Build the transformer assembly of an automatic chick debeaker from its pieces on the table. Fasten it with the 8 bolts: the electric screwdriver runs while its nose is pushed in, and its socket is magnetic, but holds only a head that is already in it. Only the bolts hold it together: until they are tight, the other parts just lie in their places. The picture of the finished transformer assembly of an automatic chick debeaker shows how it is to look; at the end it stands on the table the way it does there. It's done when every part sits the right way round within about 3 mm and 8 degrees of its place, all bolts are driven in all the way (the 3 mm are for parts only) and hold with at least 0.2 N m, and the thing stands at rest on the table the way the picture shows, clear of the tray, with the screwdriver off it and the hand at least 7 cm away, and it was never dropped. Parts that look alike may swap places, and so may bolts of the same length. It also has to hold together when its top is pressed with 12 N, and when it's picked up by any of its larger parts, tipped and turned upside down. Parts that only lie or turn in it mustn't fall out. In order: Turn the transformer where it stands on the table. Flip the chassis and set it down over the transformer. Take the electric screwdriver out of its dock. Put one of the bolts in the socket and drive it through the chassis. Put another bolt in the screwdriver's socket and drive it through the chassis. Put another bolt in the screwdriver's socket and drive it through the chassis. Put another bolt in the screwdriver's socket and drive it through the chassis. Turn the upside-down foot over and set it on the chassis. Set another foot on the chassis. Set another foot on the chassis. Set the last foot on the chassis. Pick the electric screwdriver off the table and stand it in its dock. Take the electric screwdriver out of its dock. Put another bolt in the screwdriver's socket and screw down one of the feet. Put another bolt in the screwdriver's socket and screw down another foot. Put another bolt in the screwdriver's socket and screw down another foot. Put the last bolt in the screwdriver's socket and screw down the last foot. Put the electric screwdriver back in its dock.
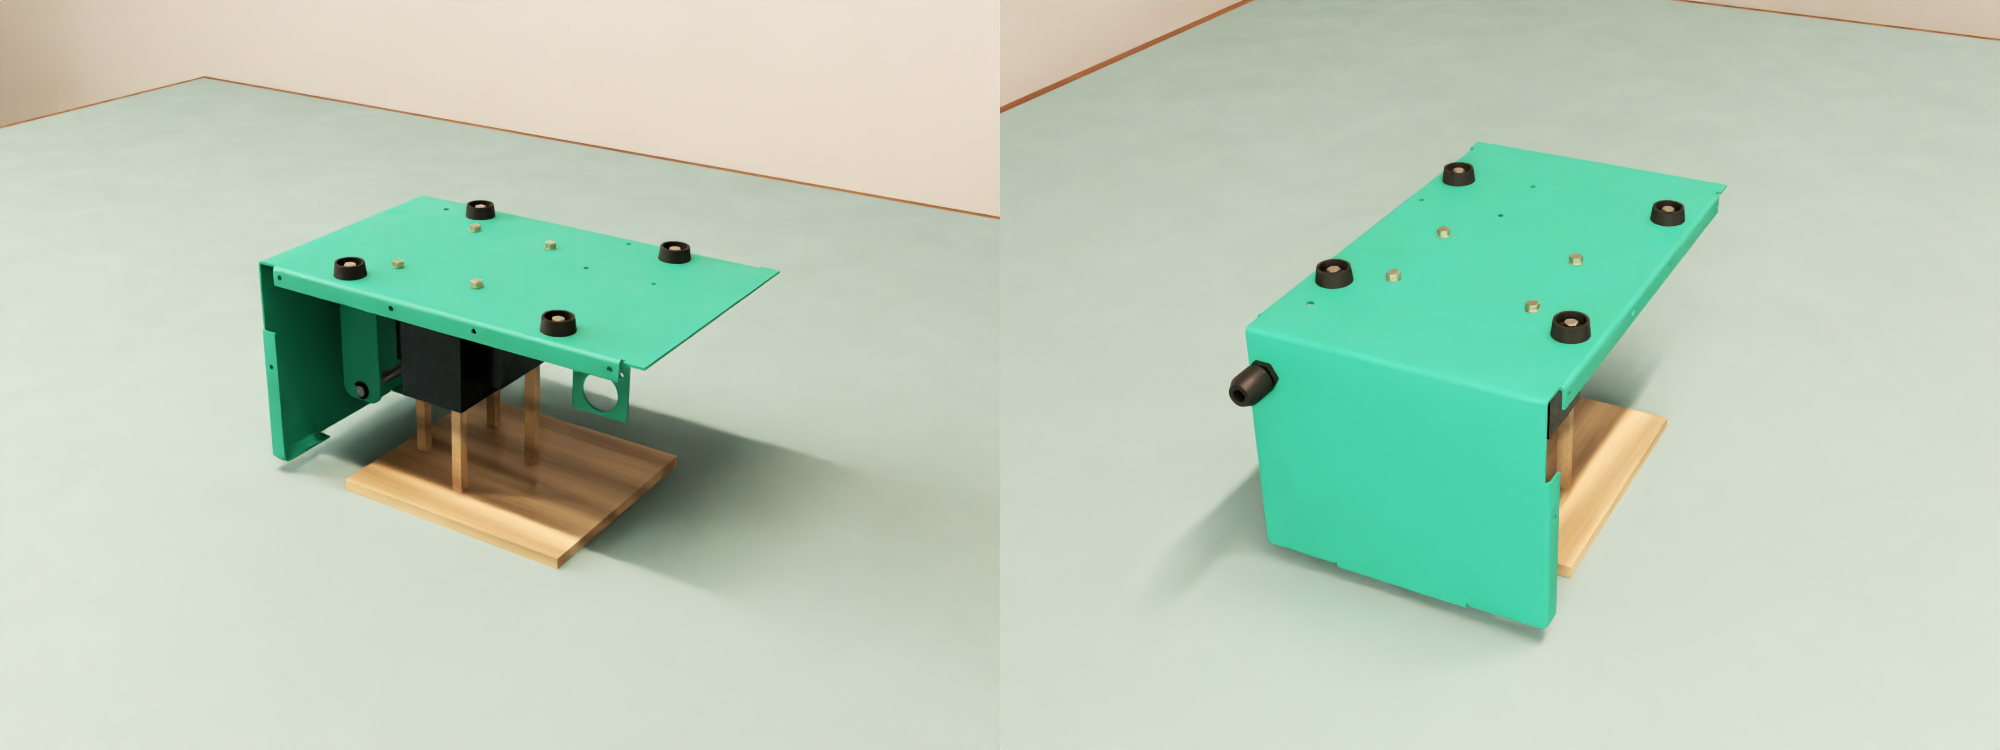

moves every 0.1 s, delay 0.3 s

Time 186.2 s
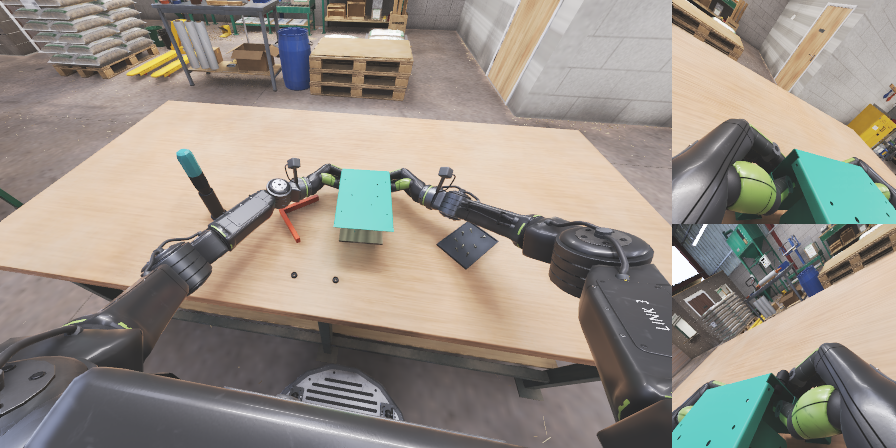C551 R532618385404526511510496599000t516546622i521549625m504550624r487548622l472549609e594575291 L512618387596526492490504401000t516454622i521451624m504450624r488451621l472450609e426600302 E509550

R500496498t503529483 L500496499
R500495498
R500495498 L500495499
R500497498499500500500 Lt503471483
R500498499498500501500 L499498499498500501500
R500499499t504529483
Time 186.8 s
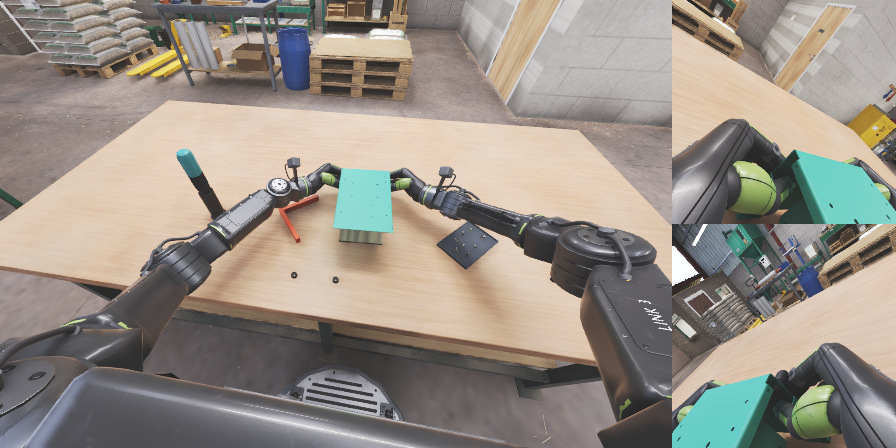C551 R532618385404527511510496599000t516545622i521549625m505550624r487549622l472549609e595575291 L512618387596526492490504401000t516454622i521451624m504450624r488451621l472450609e426600302 E509550

R500499499 L499499499l501502499
R501500499500499500500 L499500499500500500500i498517491
R501500499501499500500r501494497
R501499499501500500500 L500499500501499500500
Lm501508496
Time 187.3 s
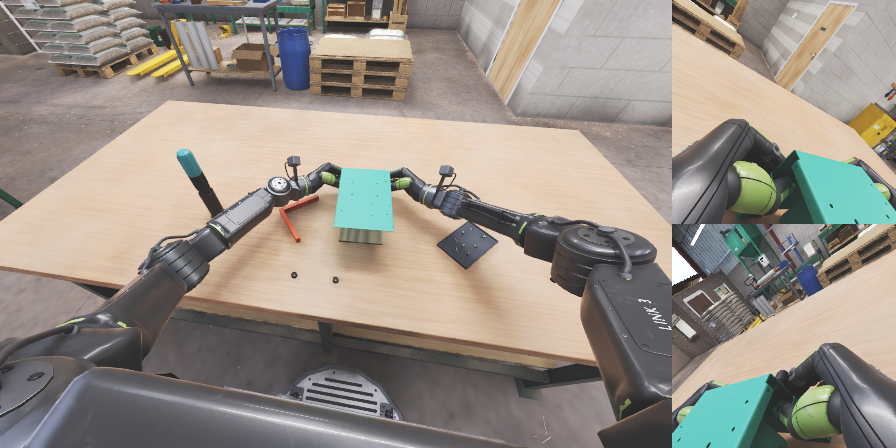C551 R532618385404526511510497599000t515545622i521549625m505550624r487549622l472549609e595574291 L512617387596526492490503401000t516454622i521451624m504450624r488451621l472450609e425599302 E509550

R500498499500500500500 L499499499t504471484i498517491
R500498499 Lm501507496
Rr502494497
Rt504529484 Lm500508496
hold
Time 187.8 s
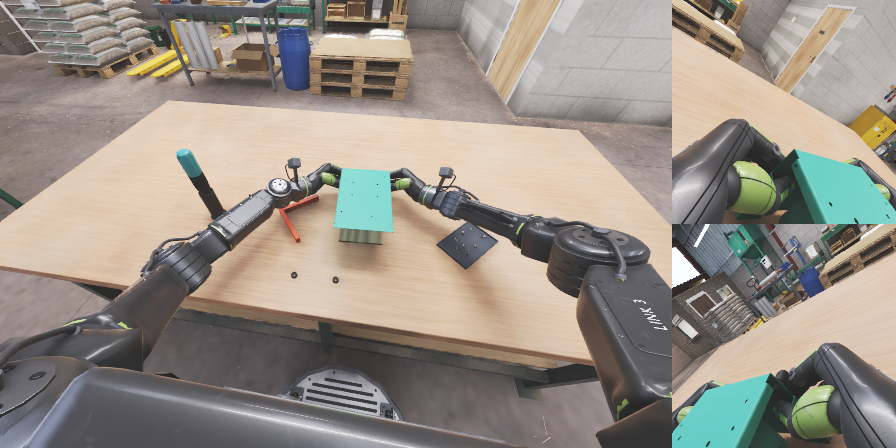C551 R532618386404526511510495599000t515545622i521549625m505550624r487549622l472549609e594575292 L512618388596526493491505401000t515454622i521451624m504450624r488451621l472450609e426600302 E509550

hold
Lm501507496
hold
Rt503521489i498486493m500494496r500496498 L500499499t502479489i499512494m501505497r501504498
Rt501506497i499496498m500498499r500499499l500499500 Lt500494497i500504498m500502499r500501499l500501500
Rt500499500i500501500m500501500r500501500l500501500 Lt500501500i500499500m499499500r500499500l500499500
R500499498t499497500i500504500m500504500r500504500l500503500 Lt500503500i500497500m499496500r500496500l500497500
Rt500497500i500504500m500505500r500504500l499506501 Lt500503500i500496500m500495500r500496500l502498499
Rl500504500 Lm500497500l500496500
